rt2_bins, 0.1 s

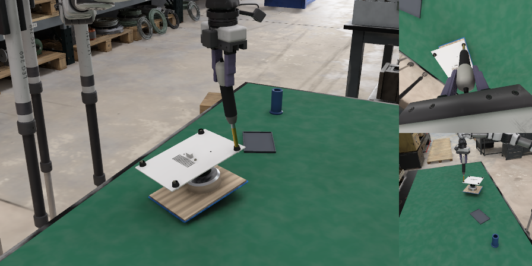R 868 -254 325, 2 0 -100, 87 -50 2, 34. Base. Camera 1331 -1240 670, -43 81 -40, 88 47 -1

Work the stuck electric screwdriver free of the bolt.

0 128 128 128 128 128 128 255 128 128 128
